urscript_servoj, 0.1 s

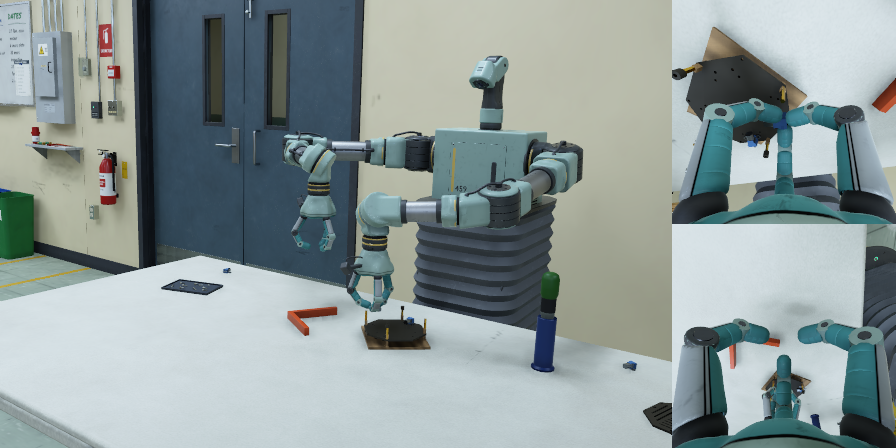R joints 91 59 -93 116 -125 107 72, 436 -303 150, -1 0 -100, -65 76 1, 36, tips 0 -26 132, 22 12 133, -22 13 133. L joints 78 0 -89 66 -134 104 -40, 539 -59 57, -1 0 -100, 28 -96 0, 10, tips 0 11 131, 12 -4 132, -13 -6 133. Torso joints 332. Base. Camera 1809 721 538, -80 -57 -18, -58 81 3
servoj([1.5865, 1.0350, -1.6173, 2.0213, -2.1745, 1.8621, 1.2653]) # right
rq_move(191) # right
set_thumb([0.000, -0.026, 0.132]) # right
set_index([0.022, 0.012, 0.133]) # right
set_middle([-0.022, 0.013, 0.133]) # right
servoj([1.3602, -0.0047, -1.5503, 1.1461, -2.3409, 1.8201, -0.6981]) # left
rq_move(238) # left
set_thumb([0.000, 0.011, 0.131]) # left
set_index([0.012, -0.004, 0.132]) # left
set_middle([-0.013, -0.006, 0.133]) # left
set_torso([0.332])
set_base([0.000, 0.000, 0.0000])

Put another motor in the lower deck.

servoj([1.5880, 1.0340, -1.6181, 2.0227, -2.1769, 1.8637, 1.2664]) # right
rq_move(192) # right
set_thumb([0.000, -0.027, 0.132]) # right
set_index([0.022, 0.013, 0.133]) # right
servoj([1.3270, -0.0151, -1.5579, 1.1240, -2.3626, 1.7819, -0.6770]) # left
rq_move(255) # left
set_thumb([0.000, 0.008, 0.128]) # left
set_index([0.000, -0.002, 0.124]) # left
set_middle([0.000, -0.001, 0.125]) # left
set_base([0.000, 0.000, -0.0001])
